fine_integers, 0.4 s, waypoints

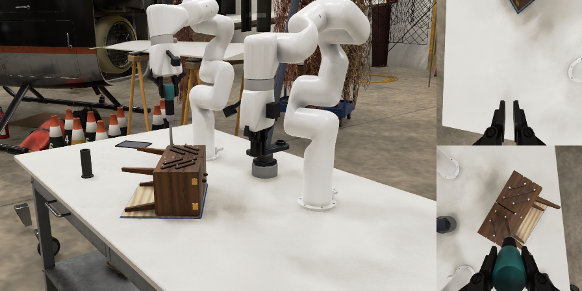R 374 -64 364, 3 24 -97, 99 -13 0, 37. L 393 425 281, 1 0 -100, -96 -27 -1, 12. Camera 1191 1366 635, -56 -78 -27, -81 58 -2
37354,-6361,36365,-22280,-19577,-2743,3684,39346,42524,28097,-24991,18923,-33,1220

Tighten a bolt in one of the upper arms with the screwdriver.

37084,-6544,34876,-22290,-19583,-2685,2700,39332,42512,28114,-24991,18921,-31,1220
